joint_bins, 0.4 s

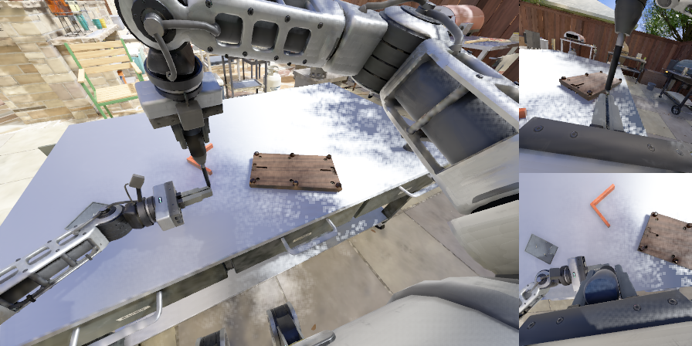R joints 103 15 -83 99 -94 93 -108, 443 12 267, 32 6 -94, 19 -98 0, 34. L joints 38 45 -64 97 -28 34 -102, 437 21 107, 17 -98 -5, -98 -17 0, 2. Torso joints 352. Base. Head -18 45. Camera 118 -25 468, 67 -21 -71, -30 -95 0

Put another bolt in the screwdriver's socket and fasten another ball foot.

127 129 127 130 127 127 129 56 128 128 128 128 128 128 128 10 128 128 128 128 128 128
